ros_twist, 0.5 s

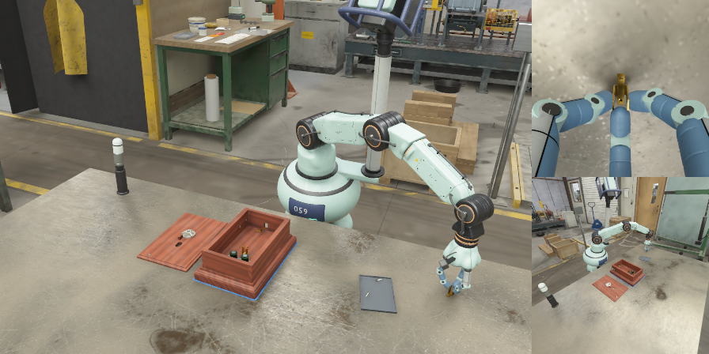R 366 552 29, 0 -1 -100, -86 -51 0, 7, tips 0 -14 146, 12 8 146, -4 2 142. Base. Camera 1561 465 907, -82 -34 -45, -39 92 2

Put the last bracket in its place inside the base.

twist: {linear: {x: 0.006, y: -0.103, z: 0.091}, angular: {x: 0.00, y: 0.00, z: -0.52}}
gripper: {position: 0.000}
thumb: {thumb_x: 0.000, thumb_y: 0.000, thumb_z: 0.000}
index: {index_x: 0.000, index_y: 0.000, index_z: 0.000}
middle: {middle_x: 0.000, middle_y: 0.000, middle_z: 0.000}
cmd_vel: {linear: {x: 0.000, y: 0.000}, angular: {z: 0.000}}
